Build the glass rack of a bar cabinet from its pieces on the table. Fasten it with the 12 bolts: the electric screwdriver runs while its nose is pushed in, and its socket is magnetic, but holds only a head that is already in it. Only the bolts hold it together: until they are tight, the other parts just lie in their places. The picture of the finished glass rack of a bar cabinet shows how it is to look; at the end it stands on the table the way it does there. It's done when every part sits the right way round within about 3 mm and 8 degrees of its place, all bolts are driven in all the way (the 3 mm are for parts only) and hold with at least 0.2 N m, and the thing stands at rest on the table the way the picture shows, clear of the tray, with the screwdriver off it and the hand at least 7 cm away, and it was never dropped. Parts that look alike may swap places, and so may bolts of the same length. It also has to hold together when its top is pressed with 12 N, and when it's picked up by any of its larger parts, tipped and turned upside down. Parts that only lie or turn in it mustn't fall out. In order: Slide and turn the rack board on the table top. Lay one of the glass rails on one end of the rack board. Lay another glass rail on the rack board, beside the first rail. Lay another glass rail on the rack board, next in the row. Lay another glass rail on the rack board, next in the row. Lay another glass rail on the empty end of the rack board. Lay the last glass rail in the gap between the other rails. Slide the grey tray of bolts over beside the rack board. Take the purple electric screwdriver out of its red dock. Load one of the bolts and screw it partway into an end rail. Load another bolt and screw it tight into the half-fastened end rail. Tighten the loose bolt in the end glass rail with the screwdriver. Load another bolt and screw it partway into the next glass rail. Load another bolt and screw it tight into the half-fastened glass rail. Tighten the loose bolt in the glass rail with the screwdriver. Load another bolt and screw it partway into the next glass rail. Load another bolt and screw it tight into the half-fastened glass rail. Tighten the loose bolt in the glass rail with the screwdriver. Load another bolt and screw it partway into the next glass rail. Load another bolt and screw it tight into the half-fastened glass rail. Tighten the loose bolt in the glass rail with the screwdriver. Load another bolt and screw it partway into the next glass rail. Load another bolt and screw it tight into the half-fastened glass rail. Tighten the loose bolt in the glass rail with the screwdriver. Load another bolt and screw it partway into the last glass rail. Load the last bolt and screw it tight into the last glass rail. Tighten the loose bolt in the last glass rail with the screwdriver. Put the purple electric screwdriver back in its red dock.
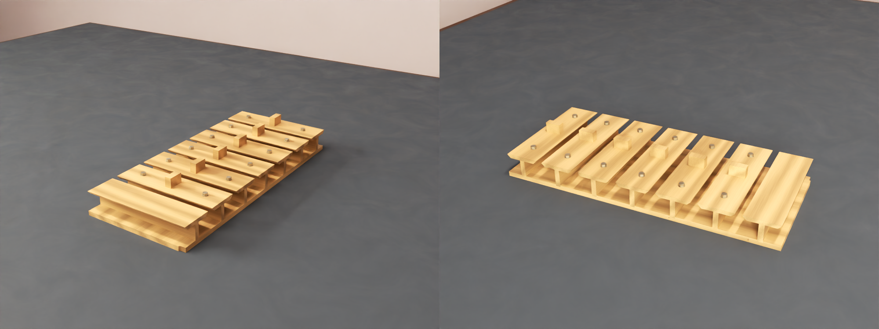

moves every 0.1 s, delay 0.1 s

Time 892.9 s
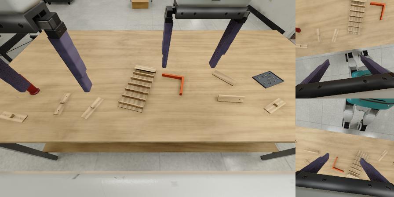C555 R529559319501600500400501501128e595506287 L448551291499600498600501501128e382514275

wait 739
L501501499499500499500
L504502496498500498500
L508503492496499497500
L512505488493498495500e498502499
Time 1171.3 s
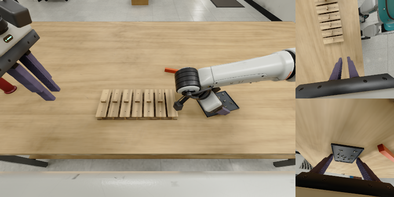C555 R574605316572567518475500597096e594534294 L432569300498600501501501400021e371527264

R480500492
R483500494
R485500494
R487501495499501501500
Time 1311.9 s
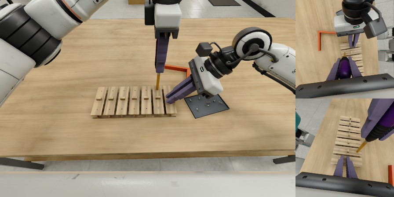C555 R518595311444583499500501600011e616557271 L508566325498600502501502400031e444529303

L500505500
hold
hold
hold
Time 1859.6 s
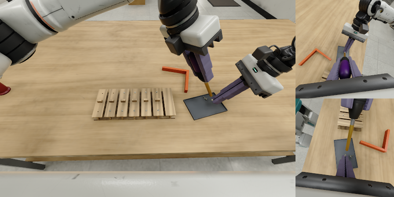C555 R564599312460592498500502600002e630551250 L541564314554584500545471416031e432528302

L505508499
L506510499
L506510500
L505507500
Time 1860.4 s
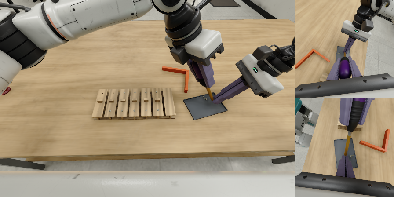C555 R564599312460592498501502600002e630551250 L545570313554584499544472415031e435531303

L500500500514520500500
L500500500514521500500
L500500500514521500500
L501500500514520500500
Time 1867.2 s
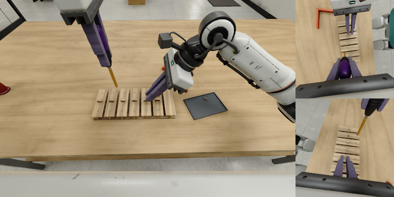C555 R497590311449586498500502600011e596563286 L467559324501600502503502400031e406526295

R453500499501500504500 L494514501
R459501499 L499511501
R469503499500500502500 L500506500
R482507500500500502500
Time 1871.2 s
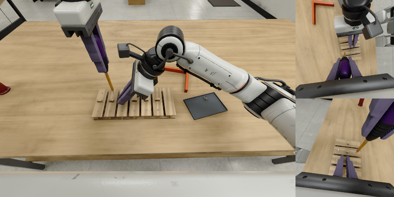C555 R473595311444583498500502600011e578566292 L464564325498600502501502400031e403529294

hold
hold
hold
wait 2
L499501500
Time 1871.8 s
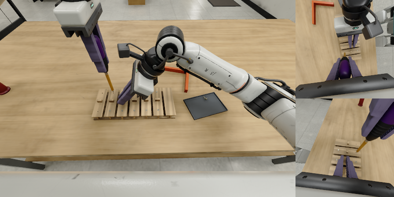C555 R473595311444583498500502600011e578566292 L464564325498600502501502400031e403529294

L499503500
L499503500
L500502500
L500502500
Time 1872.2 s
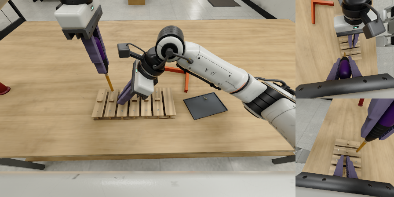C555 R473595311444583498500502600011e578566292 L464566325499600502501502400031e402530294

L500502500
L500502500
L500502500
hold
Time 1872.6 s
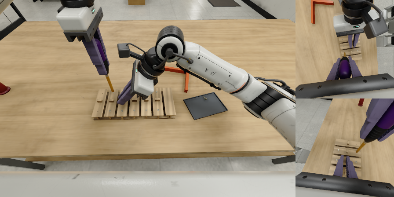C555 R473595311444583498500502600011e578566292 L464567325498600502501502400031e402530294

hold
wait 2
Le501505501
hold
R500502500 L500500500
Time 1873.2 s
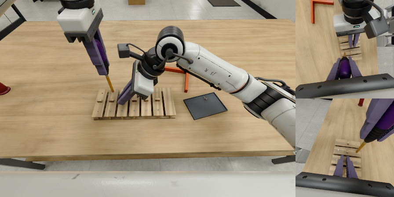C555 R473596311444583498500502600011e578567292 L464568324499600501501501400031e402533294

hold
hold
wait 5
L500500500
L500502500
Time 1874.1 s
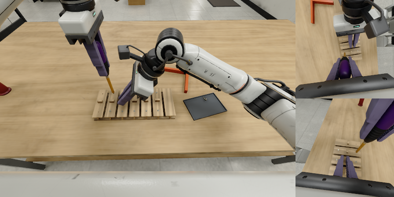C555 R473596311444583498500502600011e578567292 L464568325498600502501502400031e402533294

L500503500
L500503500
L500504500
L500505500
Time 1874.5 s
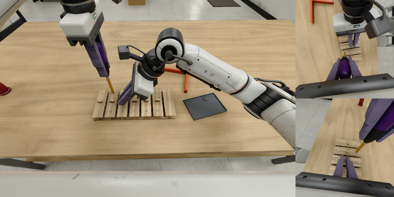C555 R473596311444583498500502600011e578567292 L464569325498600502501502400031e402534294

hold
L500504500
hold
hold
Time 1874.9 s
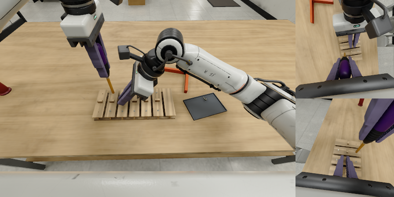C555 R473596311444583498500502600011e578567292 L463570325498600502501502400031e402534294

hold
hold
hold
hold
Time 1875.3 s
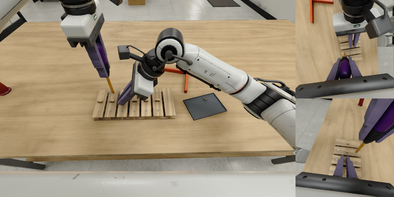C555 R473596311444583498500502600011e578567292 L463570325498600502501502400031e402534294

hold
hold
hold
hold
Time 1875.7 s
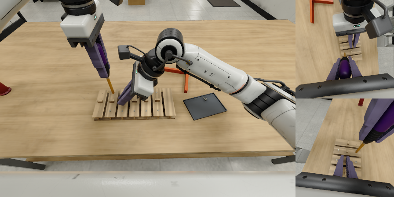C555 R473596311444583498500502600011e578567292 L464570325498600502501502400031e402534294

hold
hold
L500502500
L500500500
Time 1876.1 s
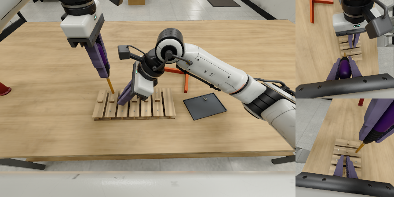C555 R473596311444583498500502600011e578567292 L464570325498600502501502400031e402534294

hold
L500501500
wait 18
L500503500
L500504500
L500505501
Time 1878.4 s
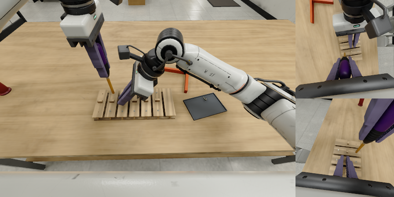C555 R473596311444583498500502600011e578567292 L463570325498600502501502400031e402534294

hold
L500504500
L500504500
hold
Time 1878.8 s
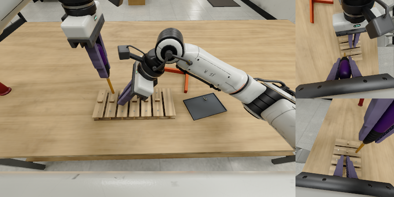C555 R473596311444583498500502600011e578567292 L463570325498600502501502400031e402534294

hold
hold
hold
hold
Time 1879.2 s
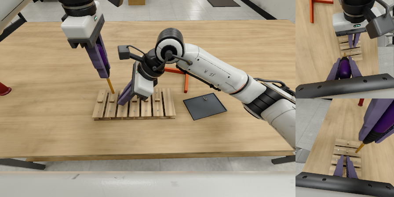C555 R473596311444583498500502600011e578567292 L463570325498600502501502400031e402534294

hold
L500504500
hold
hold
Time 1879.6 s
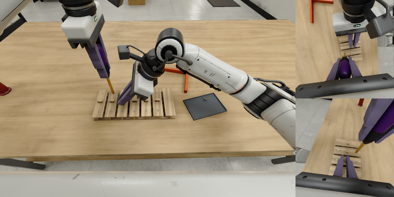C555 R473596311444583498500502600011e578567292 L463571325498600502501502400031e402534294

hold
hold
hold
hold
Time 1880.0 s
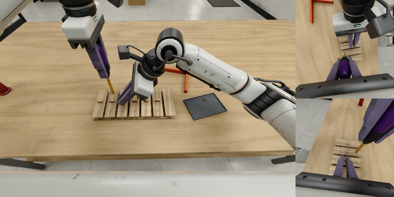C555 R473596311444583498500502600011e578567292 L463571325498600502501502400031e402534294

L500504500
hold
hold
hold
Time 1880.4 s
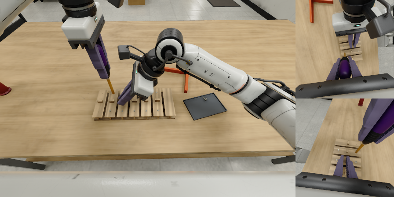C555 R473596311444583498500502600011e578567292 L464571325498600502501502400031e402534294

hold
hold
L500504501
hold
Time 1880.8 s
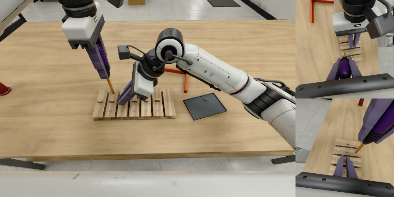C555 R473596311444583498500502600011e578567292 L463571325498600502502502400031e402535294

hold
L500503500
hold
hold
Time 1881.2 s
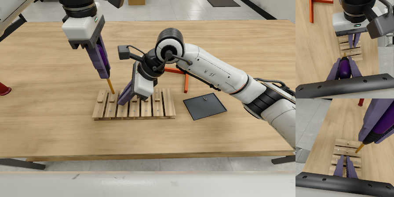C555 R473596311444583498500502600011e578567292 L464571325498600502501502400031e402535294

hold
hold
hold
L500500500
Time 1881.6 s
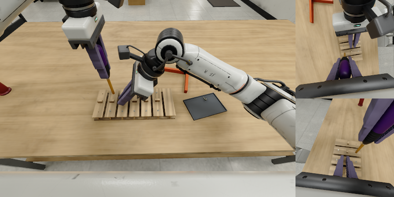C555 R473596311444583498500502600011e578567292 L464571325498600502501502400031e402534294

L500498500
L500499500
hold
hold
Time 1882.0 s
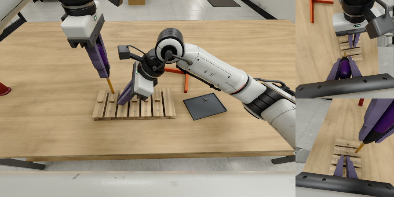C555 R473596311444583498500502600011e578567292 L464570325498600502501502400031e402534294

hold
hold
hold
hold
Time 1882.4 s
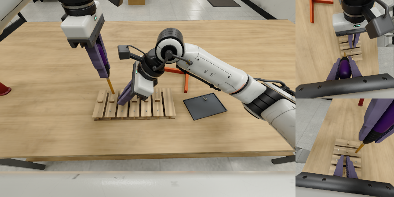C555 R473596311444583498500502600011e578567292 L464570325498600502501502400031e402534294

hold
hold
hold
hold
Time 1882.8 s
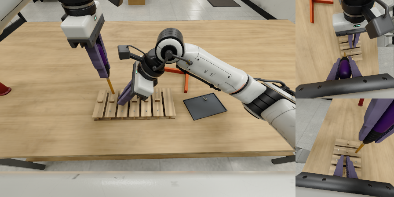C555 R473596311444583498500502600011e578567292 L463570325498600502501502400031e402534294

hold
hold
hold
hold
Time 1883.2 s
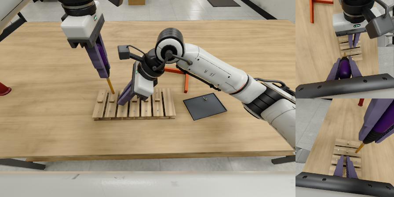C555 R473596311444583498500502600011e578567292 L463570325498600502501502400031e402534294

hold
hold
hold
hold
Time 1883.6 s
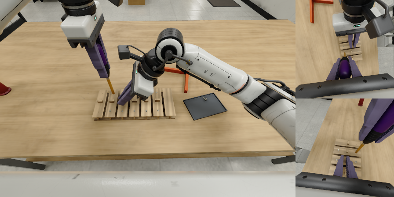C555 R473596311444583498500502600011e578567292 L463570325498600502501502400031e402534294

L500499500
L500497500
L500493500
L500486498
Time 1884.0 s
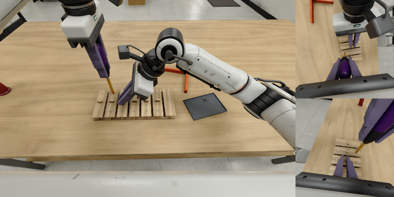C555 R473596311444583498500502600011e578567292 L463570324498600502501502400031e402534294

L500483494
L500486485
L500490476
L500495468
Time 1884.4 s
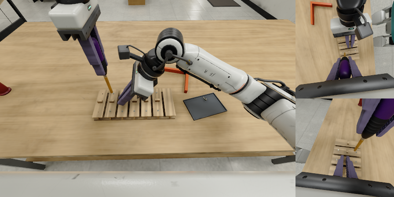C555 R473596311444583498500502600011e578567292 L464563318498600502501502400031e401530293

L500499466
L500502469
L501505475
L501510484
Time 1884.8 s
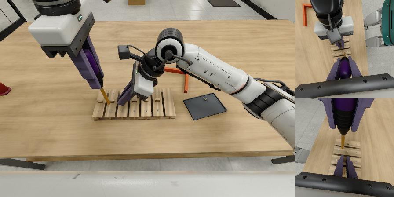C555 R473596311444583498500502600011e578567292 L464564306498600502501502400031e398530292

L500512492
L500512498
L500509500
L500506500
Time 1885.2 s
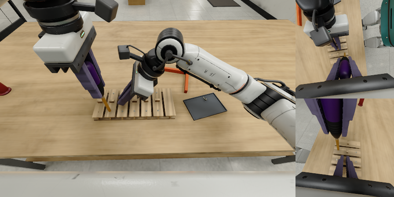C555 R473596311444583498500502600011e578567292 L464569303499600501501501400031e396533291

L500504500
hold
hold
hold
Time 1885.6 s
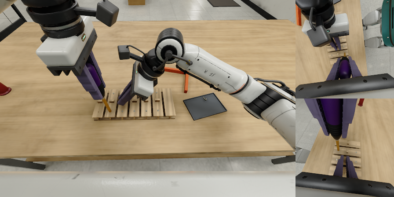C555 R473596311444583498500502600011e578567292 L464570303499600502501502400031e396533291

hold
L500503500
L500505500
hold
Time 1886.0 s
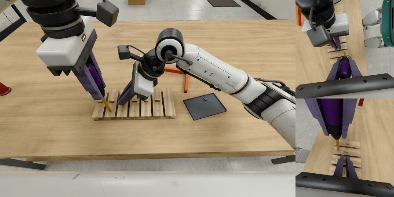C555 R473596311444583498500502600011e578567292 L464570303499600502501502400031e396534291

hold
hold
hold
hold
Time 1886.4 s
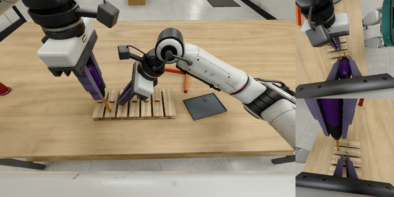C555 R473596311444583498500502600011e578567292 L464570303499600502501502400031e396534291

L499504500
hold
hold
L500503500
